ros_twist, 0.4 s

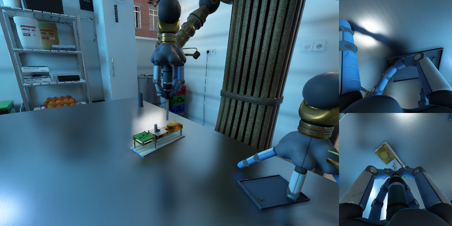R 583 21 226, 1 1 -100, 96 28 1, 24, tips 0 -21 178, 21 1 178, -2 23 178, -22 -1 177. L 466 452 5, 0 0 -100, 99 15 0, 1, tips 0 10 162, 139 0 164, 0 -10 162, -142 0 161. Base. Camera 945 519 345, -57 -76 -32, -80 60 1

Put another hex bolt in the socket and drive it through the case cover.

right_twist: {linear: {x: 0.000, y: 0.000, z: 0.000}, angular: {x: 0.00, y: 0.00, z: 0.00}}
right_gripper: {position: 0.009}
right_thumb: {thumb_x: 0.000, thumb_y: 0.000, thumb_z: 0.000}
right_index: {index_x: 0.000, index_y: 0.000, index_z: 0.000}
right_middle: {middle_x: 0.000, middle_y: 0.000, middle_z: 0.000}
right_ring: {ring_x: 0.000, ring_y: 0.000, ring_z: 0.000}
left_twist: {linear: {x: -0.001, y: -0.004, z: 0.013}, angular: {x: 0.00, y: 0.00, z: 0.00}}
left_gripper: {position: 0.000}
left_thumb: {thumb_x: 0.000, thumb_y: 0.000, thumb_z: 0.000}
left_index: {index_x: -0.005, index_y: 0.000, index_z: 0.001}
left_middle: {middle_x: 0.000, middle_y: 0.000, middle_z: 0.000}
left_ring: {ring_x: 0.000, ring_y: 0.000, ring_z: 0.000}
cmd_vel: {linear: {x: 0.000, y: 0.000}, angular: {z: 0.000}}
